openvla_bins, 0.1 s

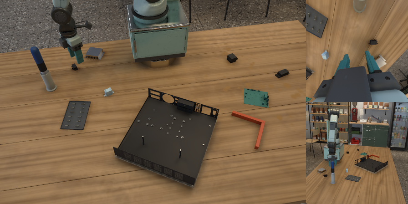R -341 -201 1182, 3 64 76, -66 -56 50, 50. Camera 892, -2 -64 -76

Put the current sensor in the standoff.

118 126 142 128 135 136 136
